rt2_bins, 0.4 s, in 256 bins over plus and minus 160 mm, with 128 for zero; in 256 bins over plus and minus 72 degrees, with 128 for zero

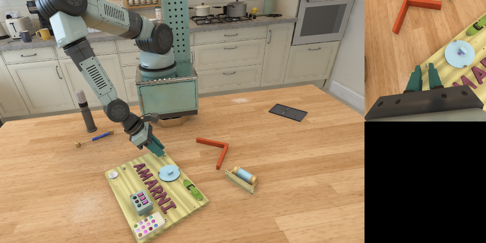R 300 -62 46, 0 53 -85, 100 -7 -4, 20. Camera 945 -31 575, -84 8 -54, 13 99 -7

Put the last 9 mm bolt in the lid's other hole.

0 128 124 128 159 124 127 189
